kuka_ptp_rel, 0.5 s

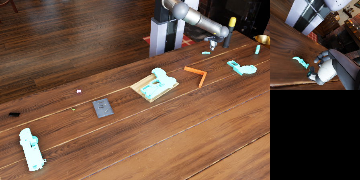R joints 104 28 57 104 -41 -59 -97, 353 7 33, 0 0 -100, -83 56 0, 8, tips 15 25 91, 15 54 92, 5 36 62, -9 34 56. Torso joints 684. Base. Camera 1276 -1106 884, -64 38 -67, 50 87 1

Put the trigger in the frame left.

PTP_REL {A1 -2.11, A2 0.32, A3 -2.17, A4 0.29, A5 -1.68, A6 2.30, A7 -1.13}
GRIP(7.9)
